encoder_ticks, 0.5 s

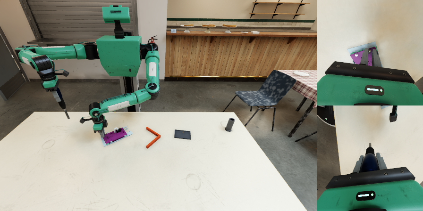R joints 98 54 -90 105 -83 93 -60, 568 -281 1059, -1 3 -100, 93 37 0, 37. L joints 66 5 -85 71 66 -85 161, 606 -62 794, -1 1 -100, -100 -9 1, 12. Torso joints 647. Base. Camera 1297 309 1510, -83 0 -56, -1 100 1
3158,2662,1019,3245,1108,3108,1360,37,2798,2107,1084,2858,2803,1079,3878,12,647,0,0,2048

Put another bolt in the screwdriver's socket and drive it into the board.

3159,2662,1020,3245,1110,3108,1360,0,2793,2108,1081,2856,2795,1086,3878,0,648,0,0,2048
